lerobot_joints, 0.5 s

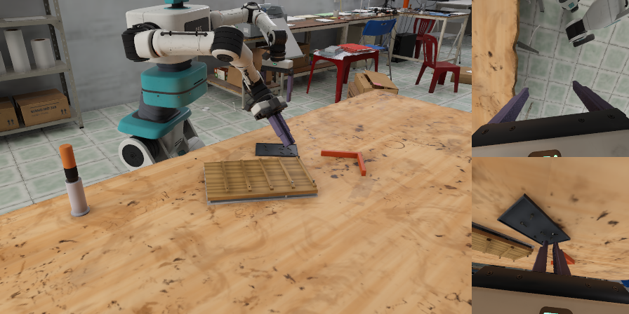R joints 96 6 -125 101 -127 84 -44, 524 -97 32, 62 -34 -71, 48 88 0, 13. L joints 103 67 -114 122 -92 77 -50, 376 299 62, 0 1 -100, -97 23 0, 116. Torso joints 301. Base. Camera 751 -1279 580, -30 84 -45, 94 34 0
{"right_j1.pos": 96.0, "right_j2.pos": 6.0, "right_j3.pos": -125.0, "right_j4.pos": 101.3, "right_j5.pos": -127.2, "right_j6.pos": 84.4, "right_j7.pos": -44.5, "right_grip.pos": 10, "left_j1.pos": 103.1, "left_j2.pos": 67.5, "left_j3.pos": -114.2, "left_j4.pos": 121.6, "left_j5.pos": -92.5, "left_j6.pos": 77.2, "left_j7.pos": -50.1, "left_grip.pos": 90, "t1.pos": 301.0, "forward.pos": 0.0, "left.pos": 0.0, "turn_left.pos": 0.0}

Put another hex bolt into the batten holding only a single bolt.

{"right_j1.pos": 94.8, "right_j2.pos": 5.5, "right_j3.pos": -125.6, "right_j4.pos": 100.4, "right_j5.pos": -128.1, "right_j6.pos": 84.0, "right_j7.pos": -43.9, "right_grip.pos": 10, "left_j1.pos": 103.1, "left_j2.pos": 67.5, "left_j3.pos": -114.2, "left_j4.pos": 121.6, "left_j5.pos": -92.5, "left_j6.pos": 77.2, "left_j7.pos": -50.1, "left_grip.pos": 90, "t1.pos": 301.0, "forward.pos": 0.0, "left.pos": 0.0, "turn_left.pos": 0.0}
